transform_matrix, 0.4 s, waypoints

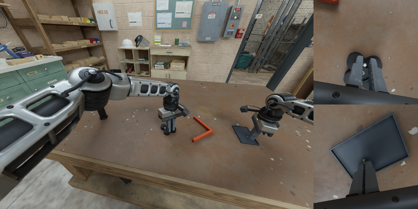R 494 -436 15, 0 0 -100, 93 -38 0, 2. L 501 -37 34, -13 -7 -99, -48 88 0, 12. Base. Camera 128 7 441, 82 6 -57, 8 -100 0
right matrix: 0.376 0.927 0.000 0.494 0.927 -0.376 0.000 -0.436 0.000 0.000 -1.000 0.015; gripper: 0.002
left matrix: -0.867 -0.479 -0.134 0.501 -0.474 0.878 -0.075 -0.037 0.153 -0.002 -0.988 0.034; gripper: 0.012
base: 0.000 0.000 0.000

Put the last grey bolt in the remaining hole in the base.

right matrix: 0.387 0.922 0.001 0.494 0.922 -0.387 0.002 -0.435 0.003 0.000 -1.000 0.037; gripper: 0.000
left matrix: -0.868 -0.480 -0.128 0.502 -0.475 0.877 -0.070 -0.038 0.146 0.000 -0.989 0.055
base: 0.000 0.000 0.001
